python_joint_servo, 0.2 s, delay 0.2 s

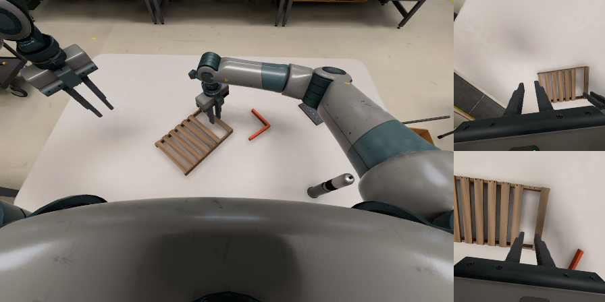R joints 68 8 -86 89 -112 90 34, 558 67 94, 1 1 -100, 73 -68 0, 28. L joints 74 74 -65 128 -88 100 -78, 443 400 293, 0 0 -100, 75 -66 0, 28. Torso joints 766. Base. Camera 116 5 708, 42 1 -91, 2 -100 0
right.servo_j([1.186, 0.133, -1.496, 1.559, -1.960, 1.578, 0.586])
right.gripper.move(0.028)
left.servo_j([1.295, 1.295, -1.142, 2.233, -1.528, 1.742, -1.366])
left.gripper.move(0.028)
torso.move(0.766)
base.move(0.000, 0.000, 0.000)

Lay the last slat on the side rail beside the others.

right.servo_j([1.185, 0.362, -1.481, 1.692, -1.939, 1.564, 0.525])
right.gripper.move(0.044)
left.servo_j([1.294, 1.297, -1.142, 2.233, -1.529, 1.741, -1.369])
